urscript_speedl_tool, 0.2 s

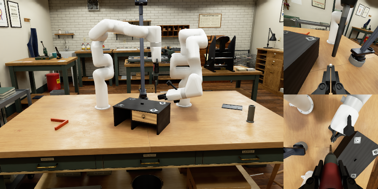R 94 248 1504, 2 100 0, 8 0 -100, 36. L 132 443 1488, -90 25 35, 32 -18 93, 2. Camera 585, 0 27 96, 100 1 0

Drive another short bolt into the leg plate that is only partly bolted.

speedl(in_tool([0.000, 0.000, 0.000, 0.00, 0.00, 0.00]), a=5) # right
rq_move(255) # right
speedl(in_tool([0.000, 0.000, 0.000, 0.00, 0.00, 0.00]), a=5) # left
rq_move(255) # left
